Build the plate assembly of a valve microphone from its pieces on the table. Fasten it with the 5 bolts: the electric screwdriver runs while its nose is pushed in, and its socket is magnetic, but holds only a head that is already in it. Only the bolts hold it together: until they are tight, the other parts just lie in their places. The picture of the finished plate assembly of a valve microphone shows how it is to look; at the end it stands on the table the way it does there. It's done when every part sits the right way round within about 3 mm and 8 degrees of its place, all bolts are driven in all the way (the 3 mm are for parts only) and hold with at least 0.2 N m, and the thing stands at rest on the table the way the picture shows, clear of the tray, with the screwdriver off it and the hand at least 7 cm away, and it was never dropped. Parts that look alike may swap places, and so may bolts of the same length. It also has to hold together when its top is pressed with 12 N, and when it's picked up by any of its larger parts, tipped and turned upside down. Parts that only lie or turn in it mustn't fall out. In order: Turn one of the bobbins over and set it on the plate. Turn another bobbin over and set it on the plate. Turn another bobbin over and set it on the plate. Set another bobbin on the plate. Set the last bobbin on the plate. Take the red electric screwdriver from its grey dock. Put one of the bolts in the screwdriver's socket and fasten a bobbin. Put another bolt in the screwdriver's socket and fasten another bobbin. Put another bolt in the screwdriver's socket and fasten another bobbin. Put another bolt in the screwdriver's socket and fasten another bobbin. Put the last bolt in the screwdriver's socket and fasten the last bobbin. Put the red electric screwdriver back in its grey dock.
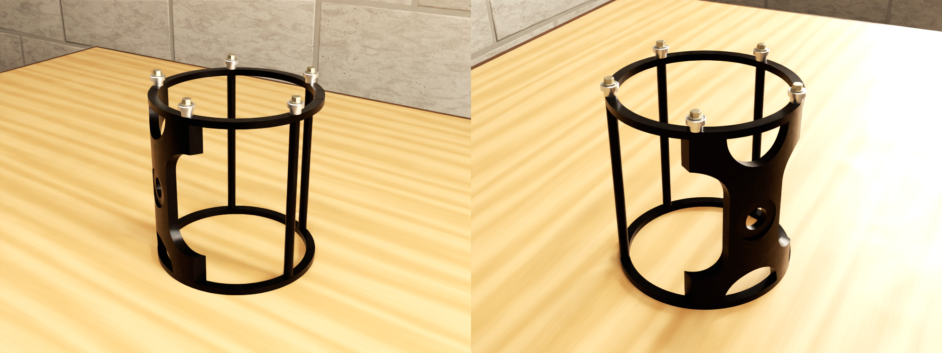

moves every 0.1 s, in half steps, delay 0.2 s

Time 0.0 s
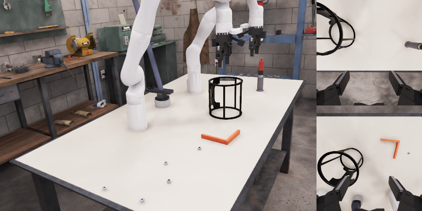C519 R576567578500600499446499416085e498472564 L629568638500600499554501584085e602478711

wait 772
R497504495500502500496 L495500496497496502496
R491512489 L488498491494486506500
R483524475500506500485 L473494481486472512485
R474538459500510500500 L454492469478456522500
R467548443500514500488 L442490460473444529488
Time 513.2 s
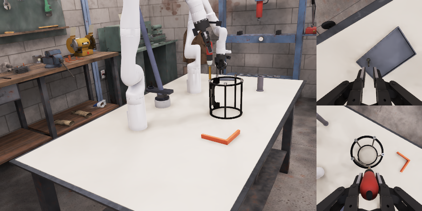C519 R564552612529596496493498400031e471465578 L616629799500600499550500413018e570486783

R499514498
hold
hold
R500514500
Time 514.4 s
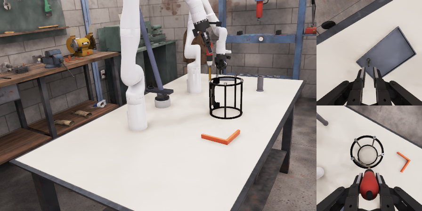C519 R564552612529596496493498400031e471465578 L616629799500600499550500413018e570486783

R499514498 L498508501501498502500
R499514498 L498518501
L500526500500498500500
L500528500
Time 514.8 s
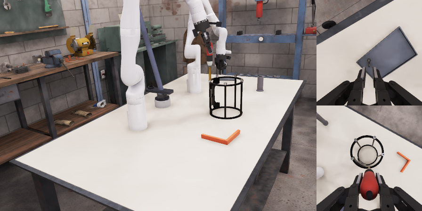C519 R564552612529596496493498400031e471465578 L615631800499600500551500414009e572487784

L500526500500498500500
L498522501
L503512501502500499500
L502506499
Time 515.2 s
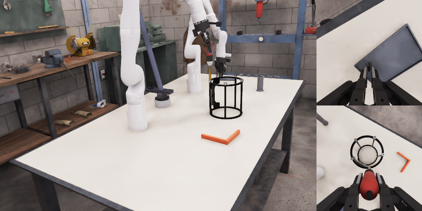C519 R564552612529596496493498400031e471465578 L615636800499600500552500414008e575490786

hold
L498500501
L500500500500500500492
hold
L500500500
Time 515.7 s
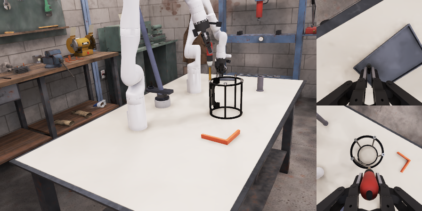C519 R564552612529596496493498400031e471465578 L616637800499600500552501414008e576490786

hold
hold
hold
hold
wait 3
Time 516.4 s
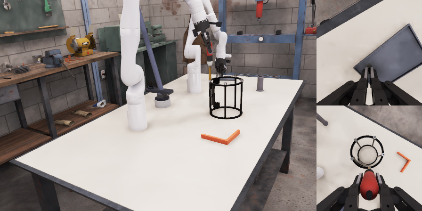C519 R564552612529596496493498400031e471465578 L616637800499600500552501414004e576490786

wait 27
L500494500
L500486500
L500474493498504501500
L498466480495508503500
R497516499 L496462461490518503500
L489464437484530505500
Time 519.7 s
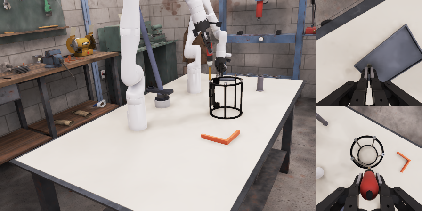C519 R564552612529596496493498400031e471465578 L615633798499600499550500413004e573487784

L487468417479538508500
L487472406476542507500
L488474399473546506500e488510516
L487474397471546505500
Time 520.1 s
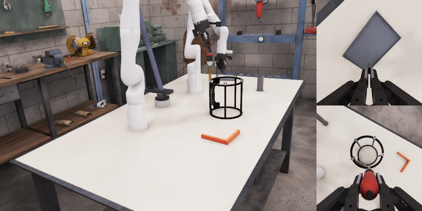C519 R564552612529596496493498400031e471465578 L614625784494599489529491405004e569485782

L486472400470544504500
L485472402468544500500
L483472403467544498500
R500516500 L482474402466542497500e500530537
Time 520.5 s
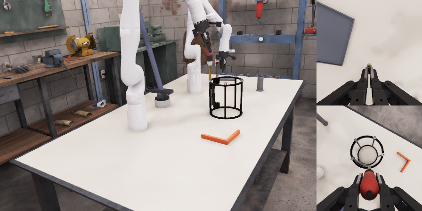C519 R564552612529596496493498400031e471465578 L611619763485595473496473404004e567487785

L484474401466542494500
L485474402466540494500
L486472400464540493500
L488472399463538491500e524550546
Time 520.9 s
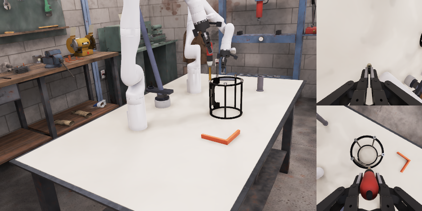C519 R564552612529596496493498400031e471465578 L608613742477588458466452419004e568492791

L487472401463536489500
L486474404462536487500
L485472402461534485500
L485470402460532484500
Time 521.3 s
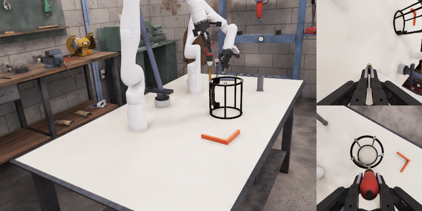C519 R564552612529596496493498400031e471465578 L605607720469577444442438446004e574503800

L484468401459530482500e548576539
L484468401459528482500
L485468402458526480500
L486472404457526478500
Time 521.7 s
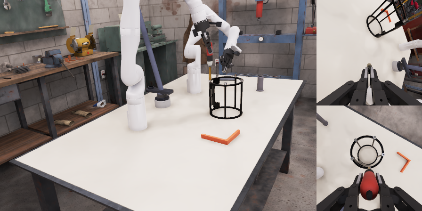C519 R564552612529596496493498400031e471465578 L602600699463564432425436481004e586517807

L486472404457524478500
L485470402457520478500
L486470404456518477500
L486472404457518474500
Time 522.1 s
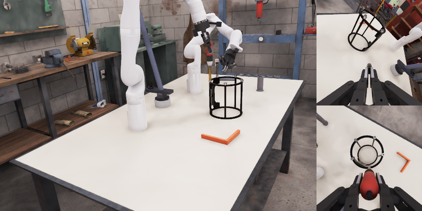C519 R564552612529596496493498400031e471465578 L598594678457548423416448515004e603536808

L488470403456514472500
L486470404455512475500
L487474410458510476500
L488482415462508478500
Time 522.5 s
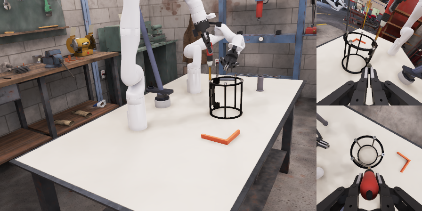C519 R564552612529596496493498400031e471465578 L595587657454531417412474539004e623557800

L488494426471504482500
L489508442482502489500
L494518457493500495500
L495524468
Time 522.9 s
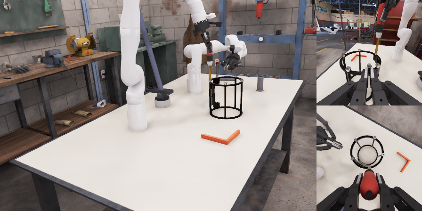C519 R564552612529596496493498400031e471465578 L592584640452517414412498548004e636572786

L497520479500498500500
L498514485
L500510493
hold
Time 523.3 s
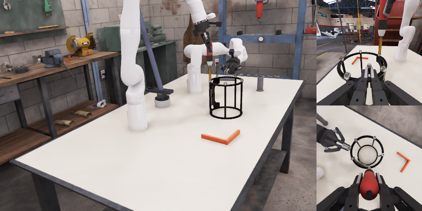C519 R564552612529596496493498400031e471465578 L591588634453515413412500548004e640575781

L500500500
hold
hold
hold
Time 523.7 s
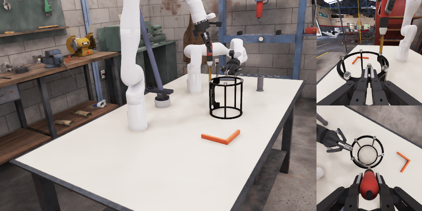C519 R564552612529596496493498400031e471465578 L591589633453515413412500548004e640575780

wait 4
L500504500
L500508500
L500508500
L502508499
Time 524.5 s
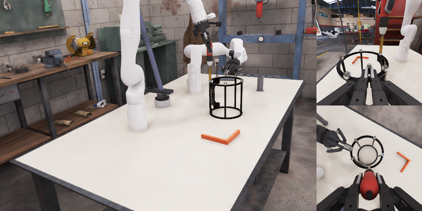C519 R564552612529596496493498400031e471465578 L591590633453515413412500548004e640576780

L502508499
L500508500
hold
hold
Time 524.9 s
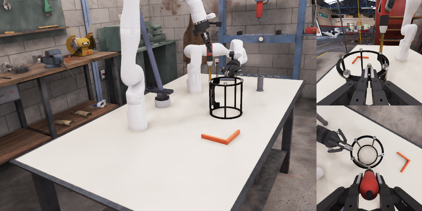C519 R564552612529596496493498400031e471465578 L591591633453515413412500548004e640578780

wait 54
R499514498
R499510498
R499502498
R500488500
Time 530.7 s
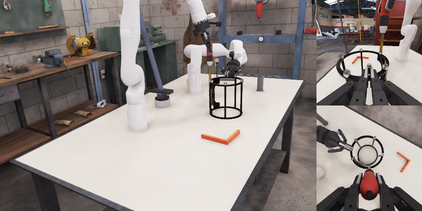C519 R564552612529596496493498400031e471465578 L591591633453514413412500548004e640578781

R503476501
R512462509500498500500
R525454520
R541470532501496502500
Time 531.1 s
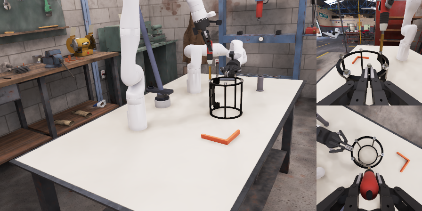C519 R565547613529596497494499400031e472465578 L591591633453514413412500548004e640578781

R555482542501494502500
R562490547500494500500
R564490551500494500500
R563492549500494500500
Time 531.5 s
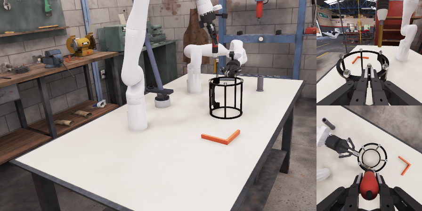C519 R576543621528596498497499400031e489468576 L591591633453514413412500548004e640578781

R560496544500494500500
R549502536501496497500
R534506527501496497500
R518510515
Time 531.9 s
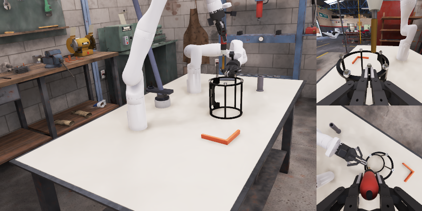C519 R588542630527596499501499400031e506474579 L591591633453514413412500548004e640578781

R506508506
R500506500
hold
hold
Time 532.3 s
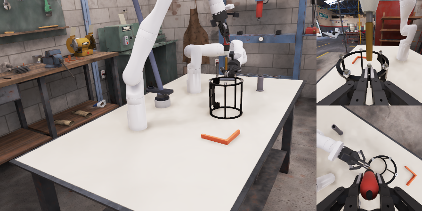C519 R591544633528596499502499400031e508475580 L591591633453514413412500548004e640578781

hold
R500498500
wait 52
R500500500
R500506500
R499514498
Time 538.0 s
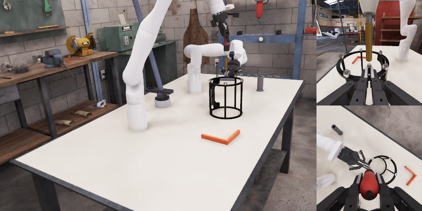C519 R591544632528596500502499400031e508475580 L591591633453514413412500548004e640578781

R499516498
R500512500
R498508501
R500510500
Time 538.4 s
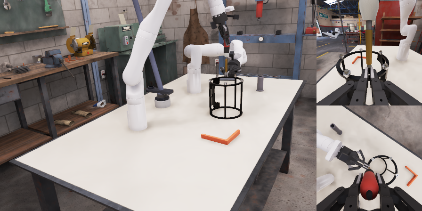C519 R591547632528596500502499400031e508475579 L591591633453514413412500548004e640578781

R500514500
R500514500
hold
R501510502
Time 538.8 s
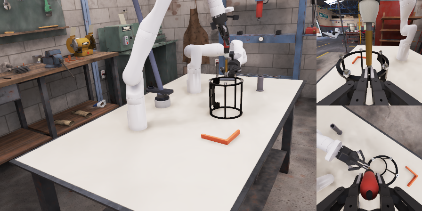C519 R590548632529596499502499400031e508475579 L591591633453514413412500548004e640578781

R502508499
R500498500
R500500500
hold
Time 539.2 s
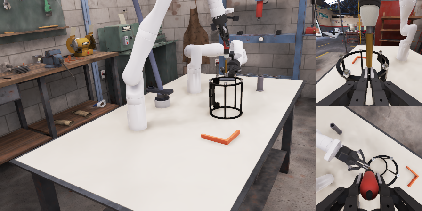C519 R590548632528596500502499400031e508475579 L591591633453514413412500548003e640578780

hold
hold
hold
hold
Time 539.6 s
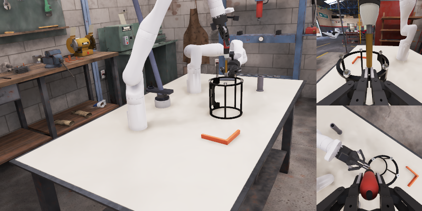C519 R590548632528596500502499400031e508475579 L591591633453514413412500548003e640578781

hold
hold
hold
hold
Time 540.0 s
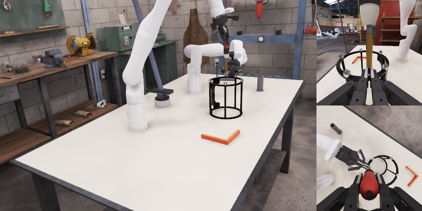C519 R590548632528596500502499400031e508475579 L591591633453514413412500548003e640578781

hold
hold
hold
hold
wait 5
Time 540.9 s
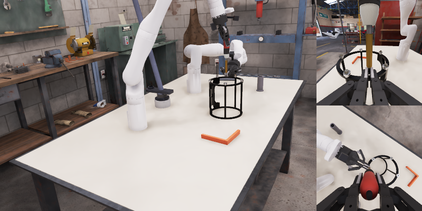C519 R590548632528596500502499400031e508475579 L591591633453514413412500548003e640578781

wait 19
L500506500502500499514
L500506500502500499509
hold
hold
R500496500
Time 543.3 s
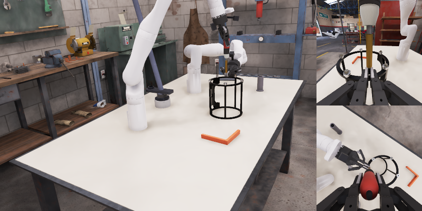C519 R590548632528596500502499400031e508475579 L592591633454514413412500547015e640578781

R500490500
R500482500
R500470500
R498460501
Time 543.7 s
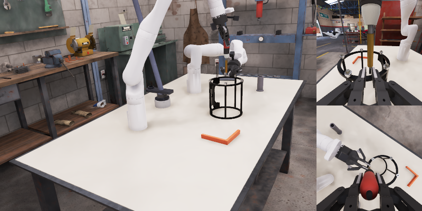C519 R590547632528596500502499400031e508475579 L591591633453514413412500547014e640578781

R499460498
R499468494500502500500
R496478472500506500500
R489486453500510500500
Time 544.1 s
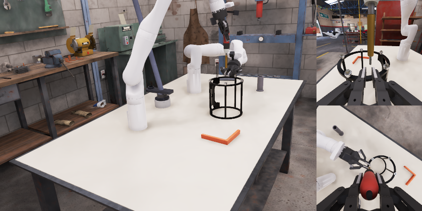C519 R590540632528596500502499400031e508475580 L591591633453514413412500547014e640578781

R484494428500516500500
R479502415500518500500
R477504405500520500500
R474504407500520500500
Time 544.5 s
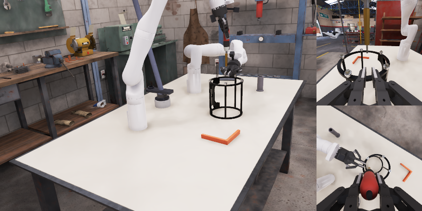C519 R588538620528596497493499400031e499471575 L591591633453514413412500547014e640578781

R476506410500520500500
R480506417500518500500
R484510433498514501500
R489512453498510501500
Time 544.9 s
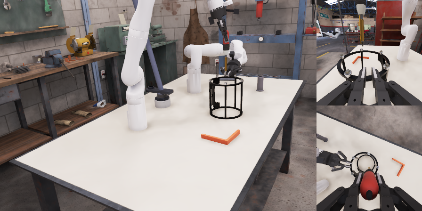C519 R583539601528596493479500402031e487468572 L591591633453514413412500547014e640578781

R494514478
R498512492500502500500
R500506500
hold
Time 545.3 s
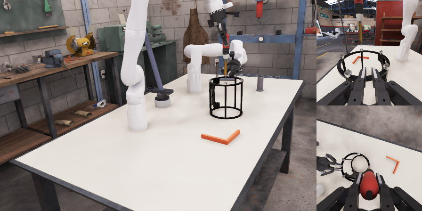C519 R581542592527596491473499404031e484467572 L591591633453514413412500547014e640578781

hold
hold
hold
hold
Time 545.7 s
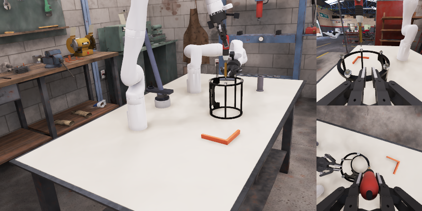C519 R581543592528596491473499404031e484467572 L591591633453514413412500547014e640578781

hold
hold
hold
hold
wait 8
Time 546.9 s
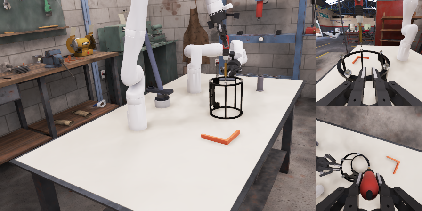C519 R581543592528596491473499404031e484467572 L591591633453514413412500547014e640578781

hold
hold
hold
hold
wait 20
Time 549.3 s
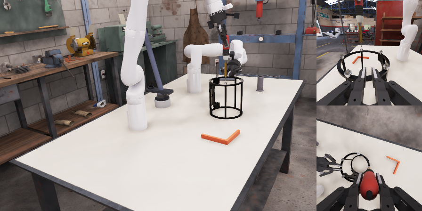C519 R581543592528596491473499404031e484467572 L591591633453514413412500547014e640578781

hold
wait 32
R500502500
R500504500
R498506501
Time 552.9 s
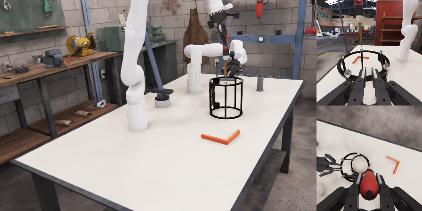C519 R581543592528596491473499404031e484467572 L591591633453514413412500547014e640578781

R500506500
R500506500
R500504500
R498506501
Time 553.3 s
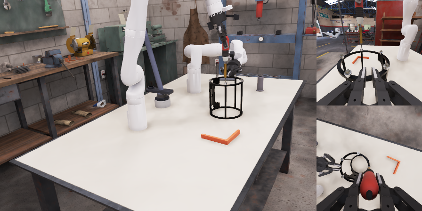C519 R581545592528596491473499404031e484467572 L591591633453514413412500547014e640578781

R498506501
R500506500
R501506502
hold
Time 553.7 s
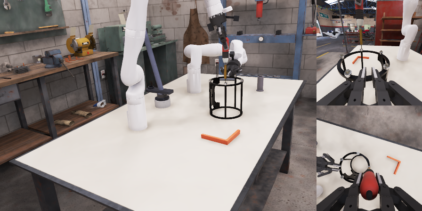C519 R581546592528596491473499404031e483467572 L591591633453514413412500547014e640578781

R500508500
hold
R500506500
hold
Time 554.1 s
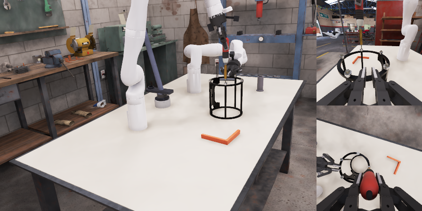C519 R581546592527596491473499404031e484467572 L591591633453514413412500547014e640578781

hold
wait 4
R500500500
R500494500
R500490500
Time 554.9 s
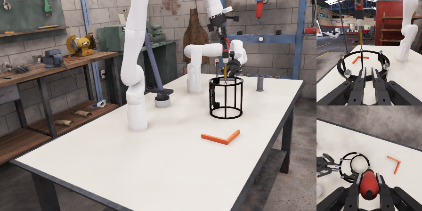C519 R581546592527596491473499404031e484467572 L591591633453514413412500547014e640578781

R500484500
R500486500
hold
hold
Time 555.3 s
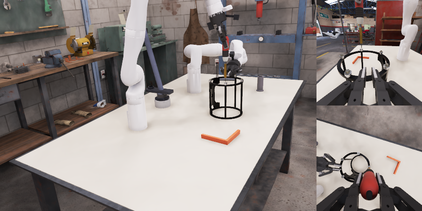C519 R581544592527596491473499404031e483467572 L591591633453514413412500547014e640578781

R500500500
hold
hold
hold
